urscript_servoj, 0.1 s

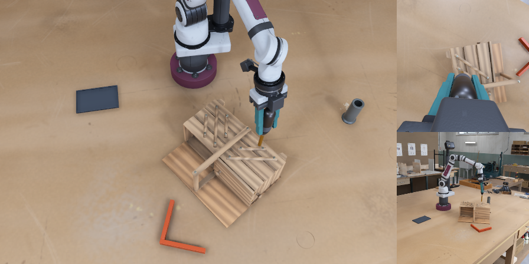R joints -19 17 93 -19 68 -21, 418 144 261, 19 7 -98, 36 -93 1, 33. Camera 879 -82 1090, -49 5 -87, 13 99 -1
servoj([-0.3345, 0.3052, 1.6163, -0.3307, 1.1858, -0.3597])
rq_move(151)

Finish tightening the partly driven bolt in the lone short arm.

servoj([-0.3537, 0.3262, 1.6165, -0.3163, 1.1522, -0.3317])
rq_move(255)
